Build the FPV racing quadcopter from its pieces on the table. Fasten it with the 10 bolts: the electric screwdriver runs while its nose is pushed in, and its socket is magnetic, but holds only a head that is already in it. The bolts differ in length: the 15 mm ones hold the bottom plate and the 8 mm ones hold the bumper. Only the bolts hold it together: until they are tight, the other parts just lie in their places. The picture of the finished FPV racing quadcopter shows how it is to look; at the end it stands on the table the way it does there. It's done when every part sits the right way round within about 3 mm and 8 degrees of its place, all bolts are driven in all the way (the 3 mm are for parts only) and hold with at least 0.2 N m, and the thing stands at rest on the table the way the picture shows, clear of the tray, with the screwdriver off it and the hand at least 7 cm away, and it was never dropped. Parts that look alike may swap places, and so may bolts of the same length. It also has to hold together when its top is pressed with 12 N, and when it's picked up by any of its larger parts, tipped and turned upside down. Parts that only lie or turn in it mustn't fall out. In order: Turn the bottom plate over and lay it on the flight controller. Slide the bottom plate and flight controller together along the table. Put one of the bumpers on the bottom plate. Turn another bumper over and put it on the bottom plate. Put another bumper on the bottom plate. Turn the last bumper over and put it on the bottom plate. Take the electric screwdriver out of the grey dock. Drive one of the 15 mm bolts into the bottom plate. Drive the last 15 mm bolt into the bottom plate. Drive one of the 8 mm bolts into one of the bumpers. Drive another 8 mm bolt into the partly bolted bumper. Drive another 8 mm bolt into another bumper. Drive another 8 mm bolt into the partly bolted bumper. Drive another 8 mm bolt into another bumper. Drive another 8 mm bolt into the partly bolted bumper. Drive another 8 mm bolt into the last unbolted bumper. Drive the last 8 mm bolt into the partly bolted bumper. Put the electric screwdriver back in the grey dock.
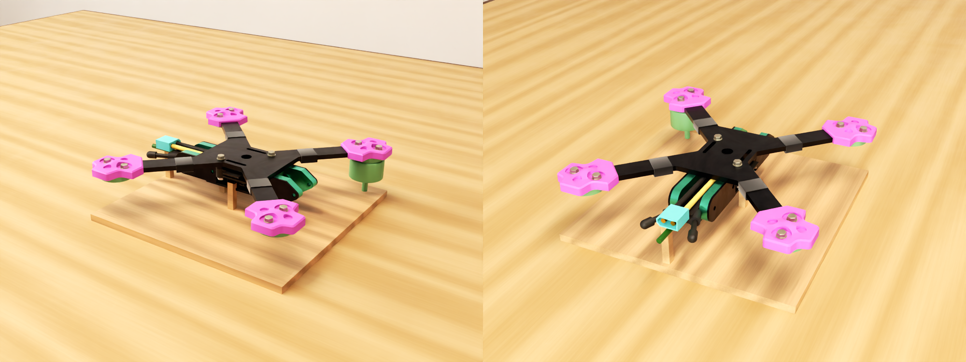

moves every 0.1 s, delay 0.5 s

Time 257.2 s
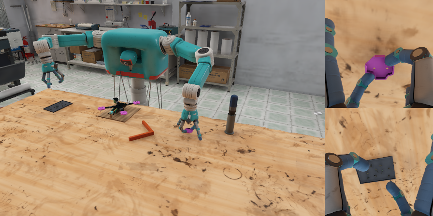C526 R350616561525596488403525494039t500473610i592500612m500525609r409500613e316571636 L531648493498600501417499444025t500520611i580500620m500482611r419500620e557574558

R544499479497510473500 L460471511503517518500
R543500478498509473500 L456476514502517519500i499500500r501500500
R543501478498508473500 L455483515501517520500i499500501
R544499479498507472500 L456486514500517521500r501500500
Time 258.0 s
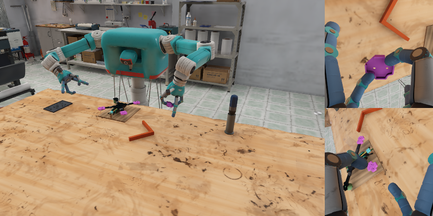C526 R386617542575555464446583514047t500470611i596500609m500530611r404500608e323591631 L505619501465593514408469476025t500520611i576500621m500482611r422500621e557567558

R531499486500502480500 L456500513495513523500
R520500491500501487500 L456502513494512523500i499500500e488524496
R509500496500500493500 L455502513493511524500
R503499499 L455503512492510524500
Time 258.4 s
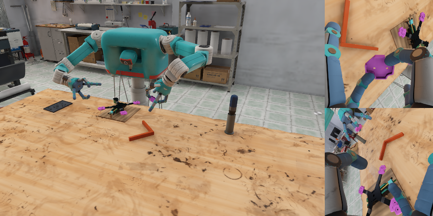C526 R405617532588520457486598517047t500470611i596500609m500530611r404500608e336608626 L485616506442578523420441499025t500520611i576500622m500482611r424500622e554572556

L456503512491508524500
L457504514491507524500
L456502514491506525500
L454499513491505525500
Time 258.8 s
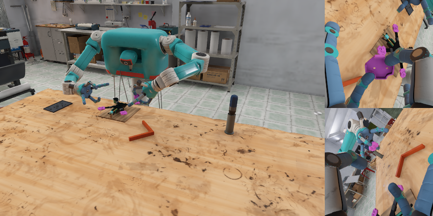C526 R417617526590497456512598517047t500470611i596500609m500530611r404500608e352618621 L465616512424557531446418519025t500520611i576500622m500482611r425500622e549582554

L455497513490504524500
L460496513490502522500
L470497510493501517500
L480497507495500511500
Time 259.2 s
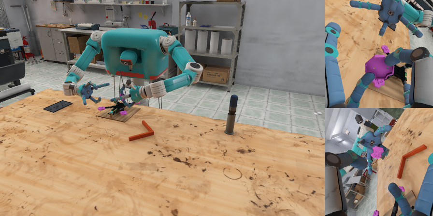C526 R417616526589496456513598517047t500470611i596500609m500530611r404500608e354619621 L443617517411528536486408537025t500520611i575500622m500482611r425500622e538599553

L489497504497500506500
L497498502
hold
hold
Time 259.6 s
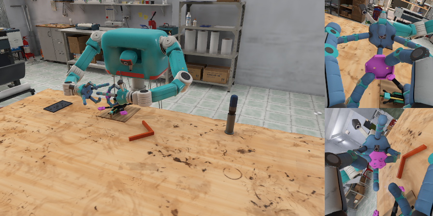C526 R417616526589496456513598517047t500470611i596500609m500530611r404500608e353619621 L426616522407504537516414549025t500520611i575500622m500482611r425500622e524611556

hold
hold
hold
hold
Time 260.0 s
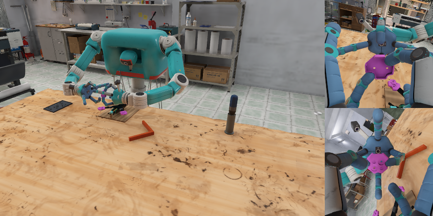C526 R417616526589496456513598517047t500470611i596500609m500530611r404500608e353619621 L423616523407500537520416551025t500520611i575500622m500482611r425500622e522613556

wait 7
R503498500500499501500
R507498498500498501500
R511497496501497502500
R515497494501495503500
R516496493500495502500
R515497494500497501500
R510498496
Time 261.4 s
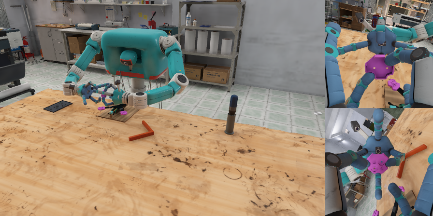C526 R418616526590497457512598517047t500470611i596500609m500530611r404500608e354618619 L423616523407500537520416551025t500520611i575500622m500482611r425500622e522613556

R506499498
R503499499
hold
hold
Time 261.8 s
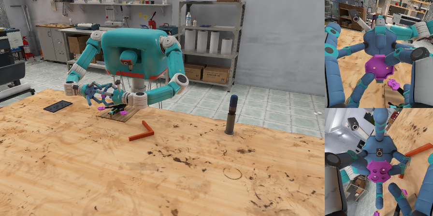C526 R425615523593499462508598519047t500470611i596500609m500530611r404500608e360614614 L423616523407500537520416551025t500520611i575500622m500482611r425500622e522613556

hold
hold
hold
hold
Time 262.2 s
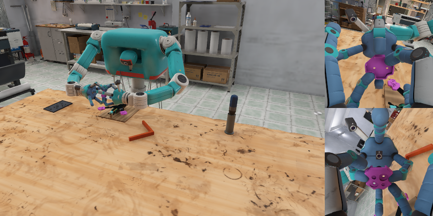C526 R426616522593500462508598519047t500470611i596500609m500530611r404500608e361613613 L423616523407500537520416551025t500520611i575500622m500482611r425500622e522613556

hold
Rm500499500
Rt500504500m500495500
hold
Rm500495500
Rt500505500m500499500
Rt500503499m500497499r501500501
Rt500504498i496500503m500494497r503500503
Rt500504497i495500504m500492496r505500504
Rt500504498i495500504r505500504
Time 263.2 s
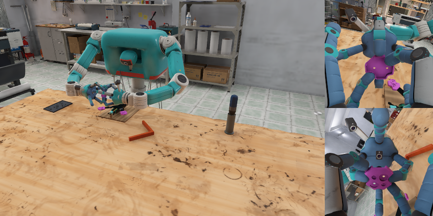C526 R426616522593500462508598519041t500473611i596500609m500527611r404500608e361613613 L423616523407500537520416551025t500520611i575500622m500482611r425500622e522613556

Ri495500504r505500504
Ri495500504r505500504
Ri494500504r505500504
Ri494500504r506500504
Ri494500504r506500504
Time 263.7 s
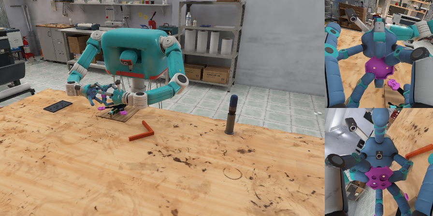C526 R426616522593500462508598519037t500475611i593500611m500526611r406500610e361613613 L423616523407500537520416551025t500520611i575500622m500482611r425500622e522613556

Ri494500503r506500504
Ri494500503r505500503 Lt500497498m500505497
Ri495500503 Lt500499499m500502499
Ri495500502r501500501 Lt500501500m500499500
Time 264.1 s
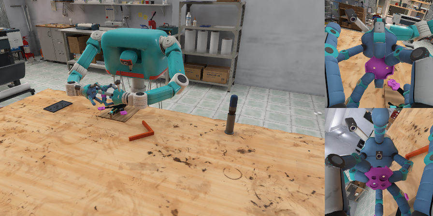C526 R426616522593500462508598519037t500475611i588500615m500526611r412500615e361613613 L423616523407500537520416551025t500520611i575500622m500482611r425500622e522613556

Ri496500502r501500501 Lt500502500m500498500
Rr501500500 Lt500504500m500496500
Rr497500498 Lt500505500m500495500
Rr497500498 Lt500510502i510500495m500487502r490500495
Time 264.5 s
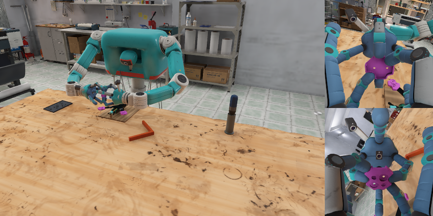C526 R426616522593500462508598519037t500475611i580500620m500526611r419500620e361613613 L423616523407500537520416551025t500520611i575500622m500482611r425500622e522613556

Rm500493498r500500499 Lt500509502i512500494m500488502r488500494
Rr501500501 Li512500493r485500491
Rr502500501 Li511500492r488500491
Rr503500501 Li510500493
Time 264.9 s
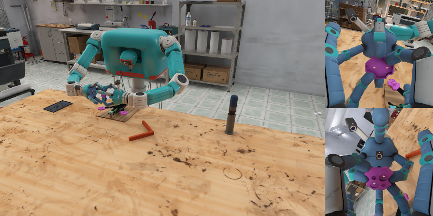C526 R426616522593500462508598519037t500475611i576500622m500526611r420500621e361613613 L423616523407500537520416551030t500523611i575500622m500480611r425500622e522613556

Rm500493497r500500499 Li508500494r494500495
Rr501500500 L501498500i505500496
Rr503500501 L506499498
L511499496
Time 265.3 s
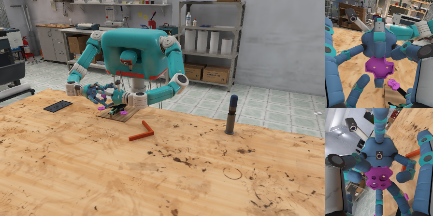C526 R426616522593500462508598519037t500475611i575500622m500526611r419500619e361613613 L423616523407500537520416551050t500532613i586500617m500469613r413500616e522613556

Rr504500502 L518499494i501500499
L521498493i502500498
L518498494
L513498496
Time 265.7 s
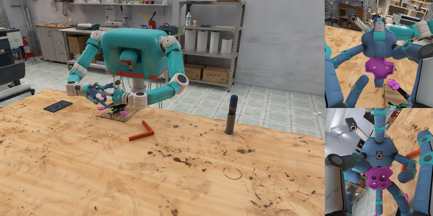C526 R426616522593500462508598519037t500475611i575500622m500526611r420500620e361613613 L424616523407500537520416551052t500533613i596500609m500468613r405500610e522613556

L506499498
L502499500
Li503500497
hold
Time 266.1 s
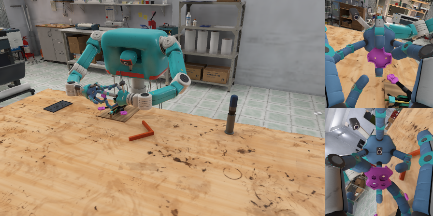C526 R426616522593500462508598519037t500475611i575500622m500526611r424500622e361613613 L430616520407500537520416551052t500533613i594500610m500467613r404500609e525612556

hold
hold
Li502500498
Lt500503503i499500500m500496503r502500501
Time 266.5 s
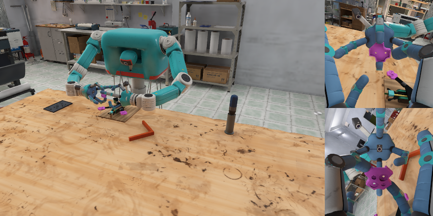C526 R426616522593500462508598519037t500475611i575500622m500526611r425500622e361613613 L434616519407500537520416551052t500533613i594500610m500467613r404500609e527612557

Lt500514509i493500505m500485509r509500507
Lt500526511i485500510m500471511r516500511
Lt500531507i483500510m500466507r520500512
Lt500526502i487500506m500477502r516500509
Lt500516499i494500502m500486499
Li499500499
Li502500498
Li504500497
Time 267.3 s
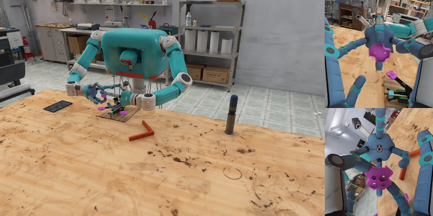C526 R426616522593500462508598519037t500475611i575500622m500526611r425500622e361613613 L434616519407500537520416551079t500546622i586500617m500454622r411500614e527612557

Li504500497
Li504500497
Li504500497
Li504500497
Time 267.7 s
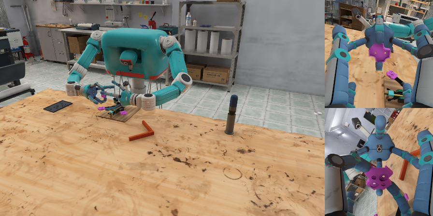C526 R426616522593500462508598519037t500475611i575500622m500526611r425500622e361613613 L434616519407500537520416551126t500573624i569500626m500428623r426500623e527612557

Li504500497
Li504500497
Li504500497
Li504500497
Li504500497
Li505500497
Li505500497
Li505500497
Li504500497
Li504500497
Li504500497
Li504500497
Li504500497
Li505500497
Li505500497
Li505500497
Li504500497
Li504500497
R500499502500500501500 L501497501t500495500i499500497m500505500r506500500
R500500505501500504500 L503490500500500499500t500488500i492500497m500512500r513500500
R500502510502500507500 L506482499501500498500i492500497e510488496
R501505517503499511500 L515472499502500494500t500490499m500510499r510500499
R501508523504499515500 L526466498503500491500t500493499i493500498m500510499r511500499
R501508526505500518500 L537467497504499487500t500494500i490500500m500511500r511500500
R502508527505500519500 L543473497505499484500t500494500i489500500m500512500r512500500
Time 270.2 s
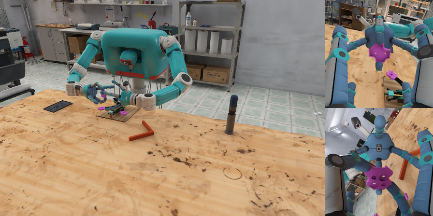C526 R426616523593502462505598519037t500475611i575500622m500526611r425500622e360613613 L434615519407501537520416551122t500568624i565500626m500433624r433500624e527611556

R502507528505499520500 L547478497506498483500t500494500i488500500m500512500r512500500
R501507528506499520500 L549483497506497482500t500493500i490500500m500505500r505500500
R500508528506499519500 L549485496506497482500t500492500i496500500m500505500r505500500
R500509528506498519500 L550487496506496481500t500492500i496500500m500503500
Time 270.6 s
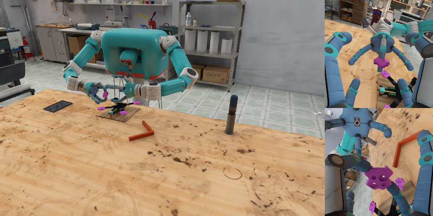C526 R426619530591520464488596524037t500475611i575500622m500526611r425500622e352611616 L442604518408509537511413548100t500557623i557500623m500444623r445500623e535604554

R500508527506498519500e495461493 L552490496506495481500t500502500i496500500m500504500r504500500
R501507527506498519500 L553491496505495481500t500497500i489500499m500511499r510500499
R501508528506498519500 L552492496504494482500t500495499i487500498m500513498r512500498
R501509528506498520500 L550494496505493482500i490500498
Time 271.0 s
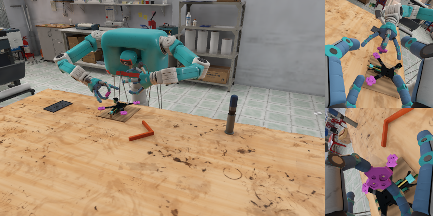C526 R426625543579551467458585532037t500475611i575500622m500526611r425500622e338594616 L465595516412532535482409538080t500548623i544500623m500455623r456500623e552586556

R502508527506498520500 L550495495504493482500t500498500i506500501m500494501r494500501
R504507528506498519500 L551497495504492481500
R503507528507498519500 L551497496503491481500i509500501
R502508528507498519500 L551497496503491482500
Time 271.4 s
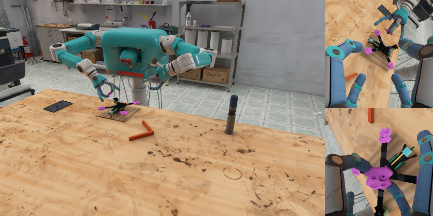C526 R426629553565571474438570536037t500475611i575500622m500525611r425500622e336582614 L485593514420550532458414530071t500546623i538500623m500462623r462500623e560576560

R501508527507498519500 L552498496502490482500
R501508527507498519500 L551498496501490483500
R501508526507498518500 L552499496501489483500
R501507524506498516500 L552501495501489483500
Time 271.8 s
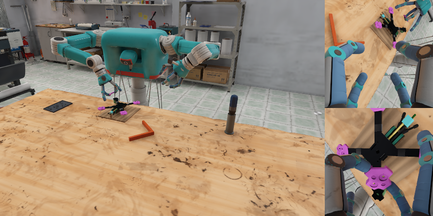C526 R426634567539591484419542540037t500475611i575500622m500525611r425500622e343569608 L510592511434571526431430516069t500542623i540500623m500460623r460500623e567566565

R501505518505498512500 L550501496500489483500
R501502512503499508500 L550501496499488483500
R500500506 L550501496498488483500
R500499502 L551501495498488484500
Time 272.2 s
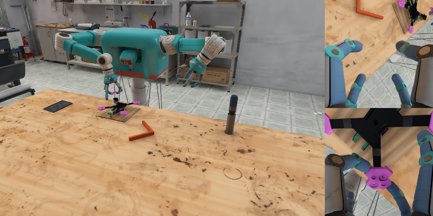C526 R426638577516599493410517540037t500475611i575500622m500525611r425500622e351564604 L530592509449583520415447504070t500542623i541500623m500459623r459500623e569562568

L550502494497487484500
L549504494497487485500
L547505495496488486500
L543507497496490487500
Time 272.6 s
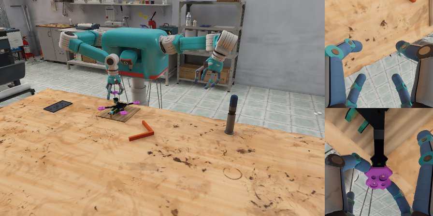C526 R426641584500600499408500539037t500475611i575500622m500525611r425500622e360562601 L555594507471595512405472486070t500542623i541500623m500459623r459500623e571558572

L531508499497492491500
L519507499498495494500
hold
L502499500
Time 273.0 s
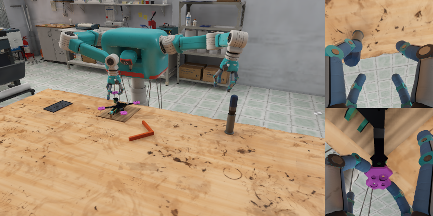C526 R426641584500600499408500539037t500475611i575500622m500525611r425500622e360562601 L574596504488599505405490470070t500542623i541500623m500459623r459500623e571557572

hold
hold
hold
hold
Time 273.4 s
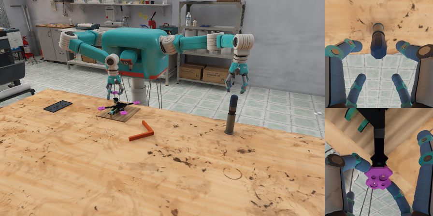C526 R426641584500600499408500539037t500475611i575500622m500525611r425500622e360562601 L587600503500600501408500461070t500542623i541500623m500459623r459500623e572557573

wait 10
R500499501
R501505501
R501512502
R501517502501500500500e504509498
R500518502
R500513501
R500506501t500503499m500495498
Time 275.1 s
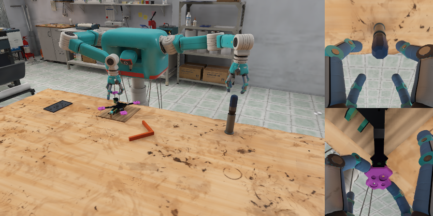C526 R426641584500600499408501539037t500475611i575500622m500525611r425500622e360563600 L586600503500600501408501461070t500542623i541500623m500459623r459500623e572557573

Rt500501499m500498499
Rt500499500m500501500
Rt500498500m500502500
Rt500497500m500503500
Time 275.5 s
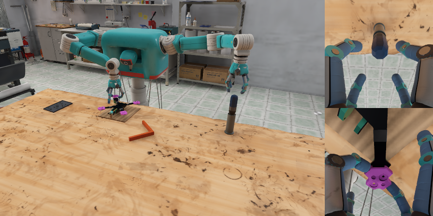C526 R426648584500600500408500539037t500475611i575500622m500525611r425500622e361566600 L586600503500600501408501461070t500542623i541500623m500459623r459500623e572558573

Rt500496500m500504500
Ri501500499r499500499
Ri511500494r489500494
Rt500499500i512500494r486500492
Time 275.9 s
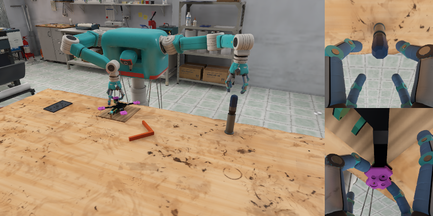C526 R426650584500600500408500539038t500474611i575500622m500526611r425500622e361567600 L586600503500600501408501461070t500542623i541500623m500459623r459500623e572558573

Rt500499500i512500493r486500492
Ri511500492r490500493
R500495500i508500494r492500494
R500491499i507500494r494500495
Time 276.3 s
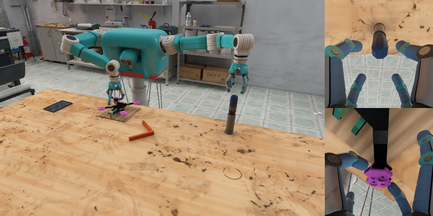C526 R426650584500600500408500539046t500471611i575500622m500530611r425500622e361567600 L586600503500600501408501461070t500542623i541500623m500459623r459500623e572558573

R498487495499500500500
R496486490498500501500i502500498
R492488481496500502500i502500498
R489492473495500502500i502500498r499500499
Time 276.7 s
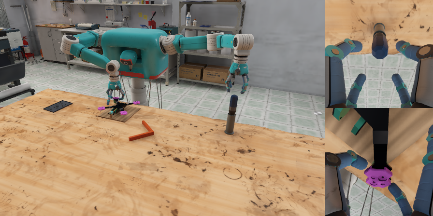C526 R426650584500600500408500539048t500469611i589500615m500531611r410500614e361567600 L586600503500600501408501461070t500542623i541500623m500459623r459500623e572558573

R487495469495500502500i502500498
R487496470495499503500
R489496477496499503500i502500498
R493498485497500501500
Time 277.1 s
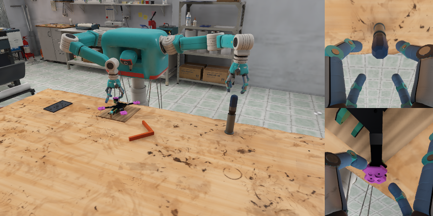C526 R424645581499600498408500539048t500469611i593500611m500531611r405500609e360564600 L586600503500600501408501461070t500542623i541500623m500459623r459500623e572558573

R497502493i502500498
R500506498499500500500i505500496
R501506501
R500505501
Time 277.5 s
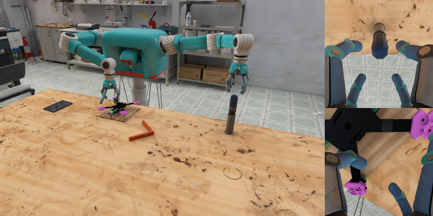C526 R419644569496600492408500539048t500469611i592500612m500531611r404500608e360563600 L586600503500600501408501461070t500542623i541500623m500459623r459500623e572558573

R498503502r501500501
R498502502
R497500502
R497499502
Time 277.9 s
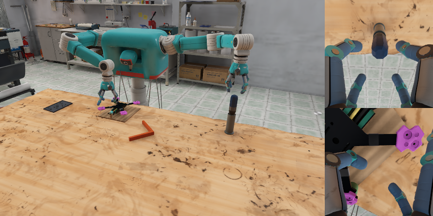C526 R417645565495599489408500539048t500469611i592500613m500531611r404500608e360564600 L586600503500600501408501461070t500542623i541500623m500459623r459500623e572558573

R499499501
R502499499
Rr502500502
R502498498
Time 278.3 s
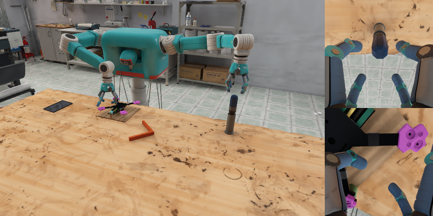C526 R417647565495599489408500539048t500469611i596500609m500531611r403500607e360565600 L586600503500600501408501461070t500542623i541500623m500459623r459500623e572558573

R500498498
R499499498
R498499497r503500503
R497499497
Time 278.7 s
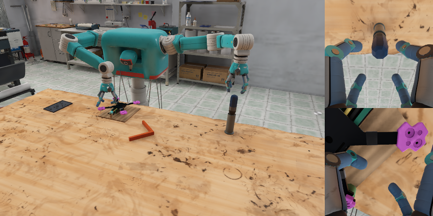C526 R417648565495599489408500539048t500469611i596500609m500531611r403500607e360566600 L586600503500600501408501461070t500542623i541500623m500459623r459500623e572558573

R497499497
R497499496r505500505
R497498495
R498498495
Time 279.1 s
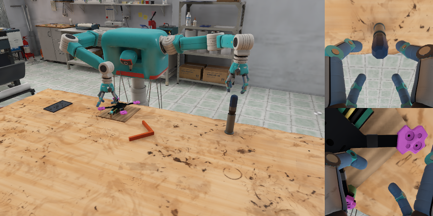C526 R417648564495599489408500538048t500469611i596500609m500531611r403500607e360566600 L587600503500600501408501461070t500542623i541500623m500459623r459500623e572558573

R498498494r504500503
R499498496r502500501
R500496499r499500499
R501493501
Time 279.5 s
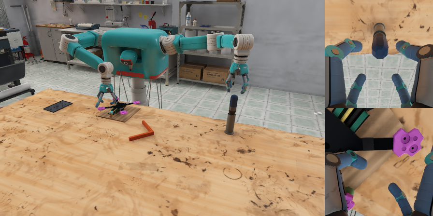C526 R416648563495599489408500539048t500469611i596500609m500531611r402500607e360566600 L587600503500600501408501461070t500542623i541500623m500459623r459500623e572558573

R503489506500500500500
R505487512501500500500
R508489519502500499500
R511493525504500499500
